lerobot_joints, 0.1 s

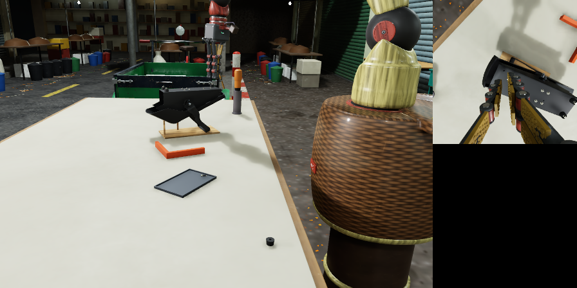R joints 42 19 27 82 5 51 -7, 506 -406 229, 6 4 -100, 62 78 7, 11. Torso joints 222. Base. Camera 461 969 400, 2 -95 -31, -100 -3 1
{"j1.pos": 42.3, "j2.pos": 19.1, "j3.pos": 26.8, "j4.pos": 82.1, "j5.pos": 5.4, "j6.pos": 50.7, "j7.pos": -6.8, "grip.pos": 8, "t1.pos": 222.2, "forward.pos": 0.0, "left.pos": 0.0, "turn_left.pos": 0.0}

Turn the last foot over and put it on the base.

{"j1.pos": 38.6, "j2.pos": 13.6, "j3.pos": 28.7, "j4.pos": 88.2, "j5.pos": 4.6, "j6.pos": 48.2, "j7.pos": -5.2, "grip.pos": 21, "t1.pos": 222.2, "forward.pos": 0.0, "left.pos": 0.1, "turn_left.pos": 0.0}
